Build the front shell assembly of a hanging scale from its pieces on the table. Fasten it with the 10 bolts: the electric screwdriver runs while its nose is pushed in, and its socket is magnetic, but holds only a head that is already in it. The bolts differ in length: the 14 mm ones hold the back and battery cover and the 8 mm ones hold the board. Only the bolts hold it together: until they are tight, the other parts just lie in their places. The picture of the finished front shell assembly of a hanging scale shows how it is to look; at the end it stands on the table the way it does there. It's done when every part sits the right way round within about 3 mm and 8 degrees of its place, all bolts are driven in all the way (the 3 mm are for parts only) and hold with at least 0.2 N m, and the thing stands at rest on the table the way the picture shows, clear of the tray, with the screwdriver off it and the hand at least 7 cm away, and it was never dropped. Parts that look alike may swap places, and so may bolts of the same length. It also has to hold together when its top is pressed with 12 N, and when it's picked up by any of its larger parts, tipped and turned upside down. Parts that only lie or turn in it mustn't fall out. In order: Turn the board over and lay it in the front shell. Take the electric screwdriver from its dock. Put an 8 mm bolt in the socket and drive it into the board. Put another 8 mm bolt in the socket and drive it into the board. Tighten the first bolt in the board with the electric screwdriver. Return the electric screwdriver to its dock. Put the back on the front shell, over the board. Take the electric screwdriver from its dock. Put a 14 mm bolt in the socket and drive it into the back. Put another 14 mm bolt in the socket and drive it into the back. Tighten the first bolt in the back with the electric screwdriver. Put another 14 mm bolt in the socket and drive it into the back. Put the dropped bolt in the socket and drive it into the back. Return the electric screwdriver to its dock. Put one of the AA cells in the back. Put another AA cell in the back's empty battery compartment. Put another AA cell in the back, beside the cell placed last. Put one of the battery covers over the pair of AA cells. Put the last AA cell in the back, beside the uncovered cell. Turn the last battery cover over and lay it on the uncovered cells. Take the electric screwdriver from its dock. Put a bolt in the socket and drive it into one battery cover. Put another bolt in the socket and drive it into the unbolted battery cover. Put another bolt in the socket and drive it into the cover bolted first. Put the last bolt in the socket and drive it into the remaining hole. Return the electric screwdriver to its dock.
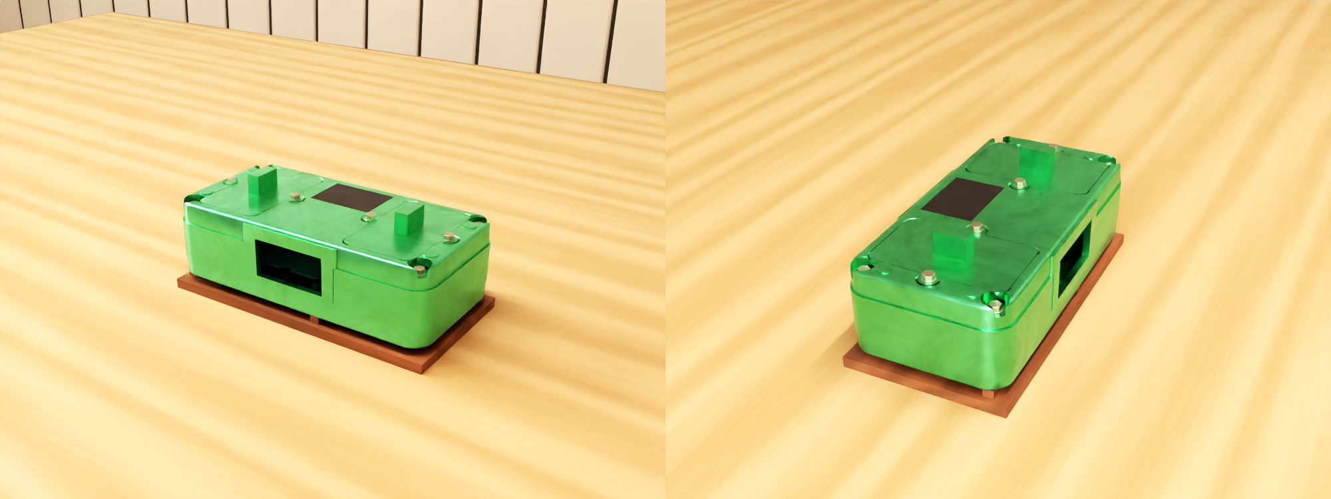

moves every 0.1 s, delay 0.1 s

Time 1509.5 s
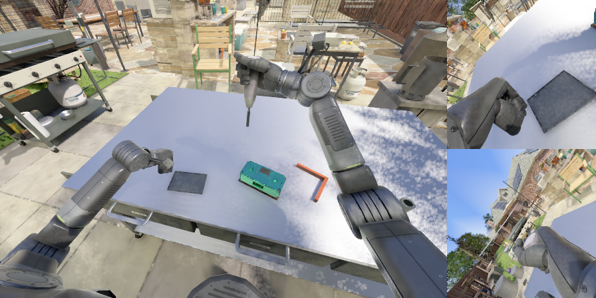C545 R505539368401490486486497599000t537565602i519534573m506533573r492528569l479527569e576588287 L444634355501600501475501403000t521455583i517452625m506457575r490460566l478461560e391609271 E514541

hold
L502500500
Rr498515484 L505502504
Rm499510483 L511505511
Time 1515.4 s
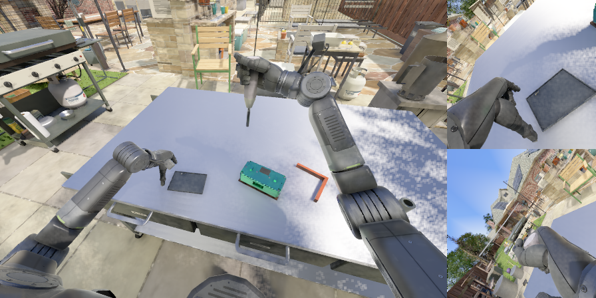C545 R505539368401491486486496599000t537566601i520534573m505533573r491528569l479527569e576588287 L444635354500600500475500403068t515511623i515399625m506457575r490460566l479461560e391609270 E514541

hold
hold
hold
hold
hold
hold
Rl500512477
Rt497508495
hold
Ri502510480
hold
hold
hold
Rr499515484
Rl499511478
hold
hold
hold
Rr498516485
hold
hold
hold
hold
Rr497515485
hold
hold
hold
hold
hold
hold
hold
hold
Rr498516485
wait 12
Rt498508495
hold
Rr499516485
hold
hold
hold
Rt497508495
hold
Rr498515485
hold
hold
Rr497515485
hold
hold
Rt496508495l499511478
hold
hold
hold
hold
Rr498516485
hold
hold
hold
hold
hold
Lt500492501i500503500
L502500500501498500500t500487501i500508500
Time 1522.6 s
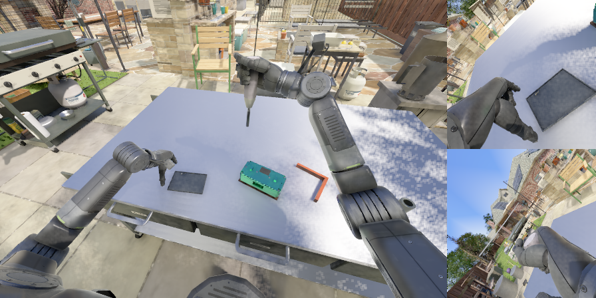C545 R505539368401491486486496599000t536566601i519534573m505533573r491528569l479527569e576588287 L444635354500600500475500403069t515512623i515399625m506457575r490460566l479461560e391609270 E514541

L504503502503497499500t500486500i500510500
L508508506506495499500t500488494i500507498
L512512509508493499500t500488487i500508490
Rr499516485 L514514510509491499500t500489484i500511482
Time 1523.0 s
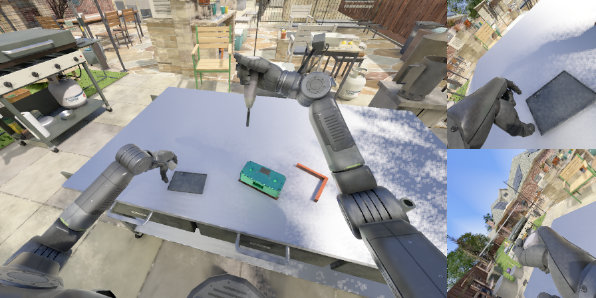C545 R505539368401491486486496599000t536566601i519534573m505533573r491528569l479527569e576588287 L445636355501600504479504402047t515495623i515410625m506457575r490460566l479461560e393611269 E514541

L514512509509491499500t501490488i501510484
Rt497508495 L509510506506494499500t501488494i501510492
L505508503503497499500t501490498i501511499
L501504501t501489499i501512500
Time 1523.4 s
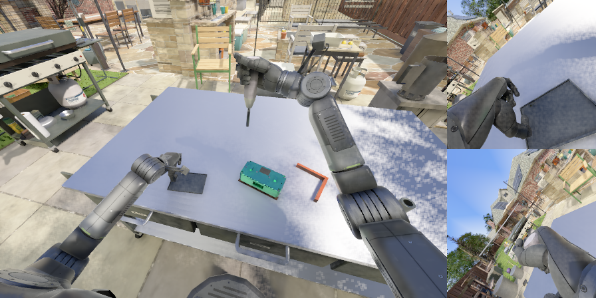C545 R505539368401491486486496599000t536566601i519534573m505533573r492528569l479527569e576588287 L450642360502599515490515402026t516481607i516424608m506457575r490460566l479461560e400618267 E514541

Li502512500
Rr498515485 Li501506500
Lt501497500i501505500
Lt500495500
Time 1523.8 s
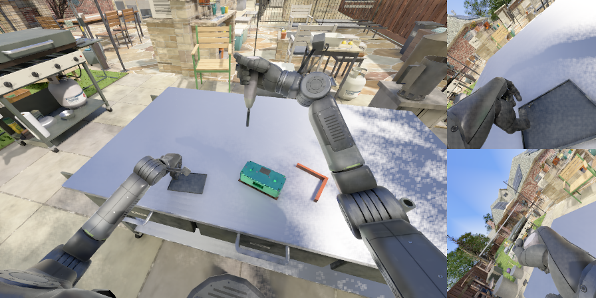C545 R505539368401491486486496599000t537566601i519534573m505533573r492528569l479527569e576588287 L450643360502599516491516402008t517470606i518438608m506457575r490460566l479461560e401618267 E514541

Rl500511477 Lt500503500i501504499m500500499l500500499
Rr497515485 Lt500501499i500505498m500500497r500500497l501500497
Lt500501499i500504498
Lm500500497r500500497l501500497
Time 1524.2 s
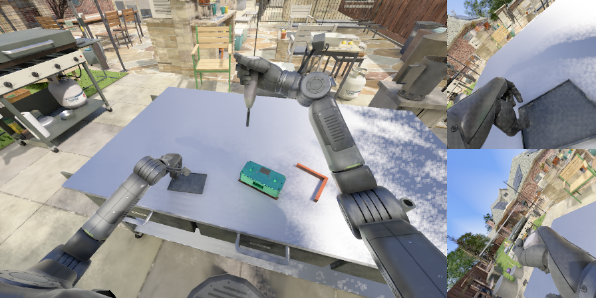C545 R505539368401491486486496599000t537566601i519534573m505533573r491528569l479527568e576588287 L450643360502599516491516402005t517470606i519442607m506457573r490460565l479461559e401618267 E514541

Lt500499500m500500497r500500497l500500498
Lt500499500m500500497r500500497l500500498
Lm500500497r500500497l500499498
Rt498508495 Lm500500497r500499498
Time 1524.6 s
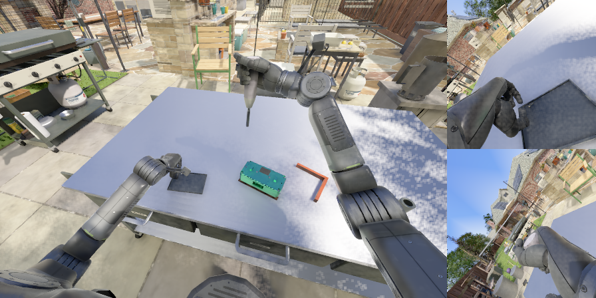C545 R505539368401491486486496599000t537566601i519534573m505533573r491528569l479527568e576588287 L450643360502599516491516402003t518468606i519444606m506457569r490460561l479461555e401618267 E514541

Rr498516485 Lt500498501i499496502m500500503r500500504l500500503
hold
hold
Rl499511478 Lt500499500m500500502r500500502l500500502
Lm500500502r500500502l500500502
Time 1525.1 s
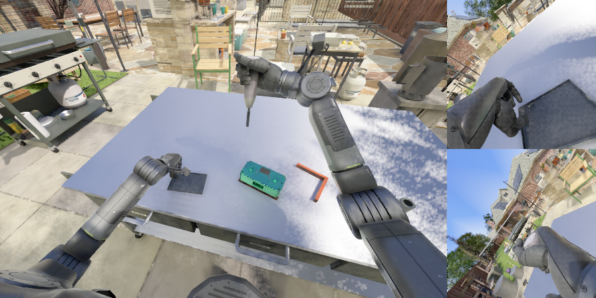C545 R505539368401491486486496599000t537566601i519534573m505533573r491528569l479527569e576588287 L450643360502599516491516402002t518466606i518440608m507457572r490460565l478461558e401618267 E514541

Lm500500502
Lm500500502
hold
Rt497508495
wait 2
L502499499501499500500
L505503500501498500500
Rr499516485 L508507501500496500500
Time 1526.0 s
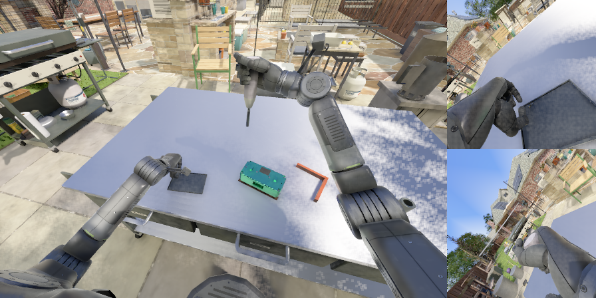C545 R505539368401491486486496599000t537566601i519534573m505533573r491528569l479527569e576588287 L450643360502599516492516402002t518465606i518440608m507457574r490460566l478461559e401619267 E514541

L509510501500495500500
L509510501500496500500
Rt496508496 L505509500
L502506499
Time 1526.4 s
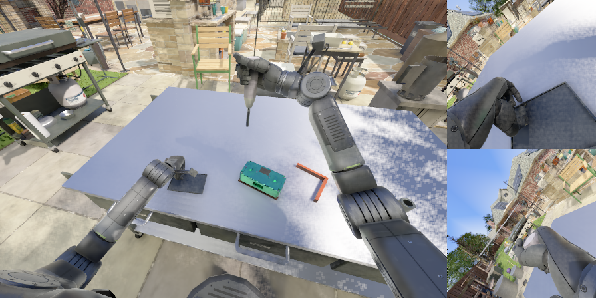C545 R505539368401491486486496599000t537566601i519534573m505533573r492528569l479527569e576588287 L453648361502599516497516401002t518465606i518440608m507457574r490460566l478461559e406622267 E514541

Rr498515485 L500503498
hold
Li500501500m500499500
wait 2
Rr497515485
Rt497509494l500512478 Lt500499500i500500501
Ri503510480 L501501497t500496500
hold
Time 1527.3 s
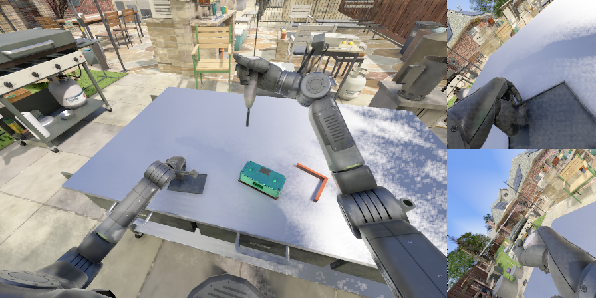C545 R505539368401491486486496599000t537565602i519534573m505533573r491528569l479527569e576588287 L453649361501599516497517401002t518465606i518440608m507456574r490460566l478461559e406622266 E514541

L501501496499500501500t500497500
L501502495498500501500t500498500
L500502494497500500500i500501500
Rm500509482 L500502493495500500500t500503499i500502499
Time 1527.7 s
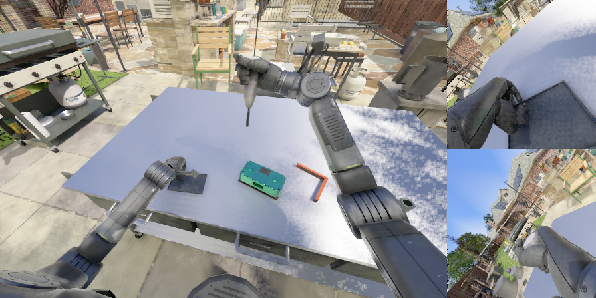C545 R505539368401491486486496599000t537565602i520534573m505533573r491528569l479528569e576588287 L454649361501599516497516401000t518461606i518439608m507456574r490460566l478461559e406622266 E514541

Rr498516485 L500503493494500500500t500501499i501505498m500500498r500500498l501500499
L500503493492500501500t500501499m500500497r500500497l501500497
Ri502510480l499511478 L500503494491500501500m500500497
L500502496492500501500i500501501m500500497r500500497l500500498
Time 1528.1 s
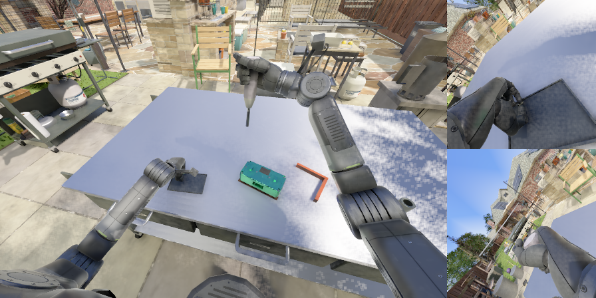C545 R505539368401491486486496599000t537565602i520534573m506533573r491528569l479528569e576588287 L453649359501599510498510401000t518463606i518440606m507456573r490460565l479461559e406622268 E514541

Rt497508495 L500502497494500500500m500500497l500499498
Lm500500497r499499498
hold
Rm500510483 Lt500502501m500500502r500500502l500500502
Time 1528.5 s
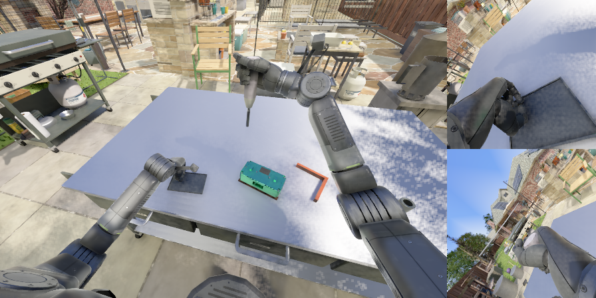C545 R505539368401491486486496599000t537565602i519534573m506533573r491528569l479527569e576588287 L453649358501600501498501400000t518462605i519443606m507456568r490460561l479460555e407621271 E514541

Lt500497501i500502502m500500507r500501505l500501505
hold
Li500503502r500500503
Lt500496500i500503502
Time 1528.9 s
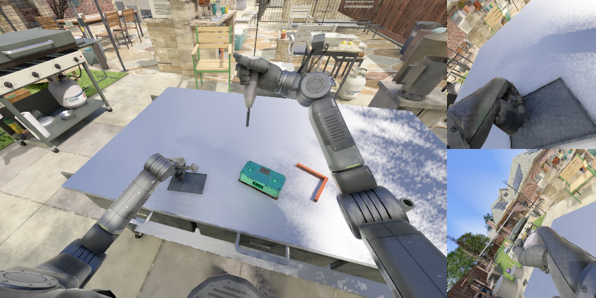C545 R505539368401491486486496599000t537565602i519534573m506533573r491528569l479527569e576588287 L453649358501600501498501400000t518461606i519445606m507456573r490460565l479461559e407621271 E514541

hold
Rr498516485 Lt500500499i500499501
Lt500497498i500501500m500500497r500500498l500500498
L500500498r500500497
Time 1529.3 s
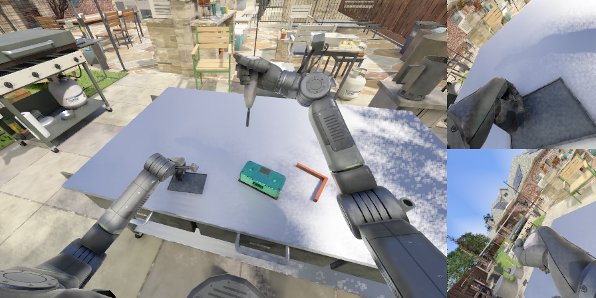C545 R505539368401491486486496599000t537565602i519534573m506533573r491528569l479527569e576588287 L453649358501600501498501400000t517459607i519447607m507456574r490460566l479461560e407621271 E514541

L500498498m500500497r500500497l501500497
L500496498m500500497r500500497
L500495498i500502500m500500497l501500498
Lm500500497r500499498l500500498
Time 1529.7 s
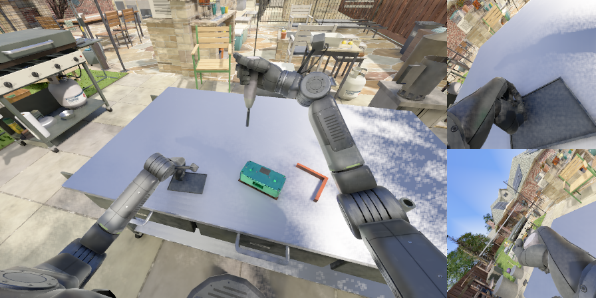C545 R505539368401491486486496599000t537565602i519534573m506533573r491528569l479527569e576588287 L453649358501600501498501400000t517459606i519447607m507456571r490460563l479461557e407621271 E514541

Lr500499498l500499498
hold
hold
hold
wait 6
